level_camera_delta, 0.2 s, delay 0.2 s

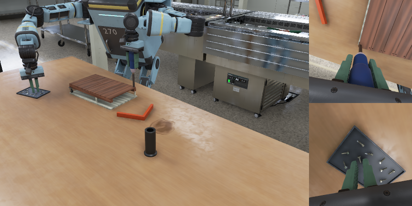R -635 598 1375, 0 100 1, -88 0 -48, 12. L -108 442 1323, 1 100 -1, -80 1 60, 34. Base. Camera 619, 0 44 90, 100 0 0

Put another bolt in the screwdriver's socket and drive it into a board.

R501507498 L500506500500500500486 B500500500
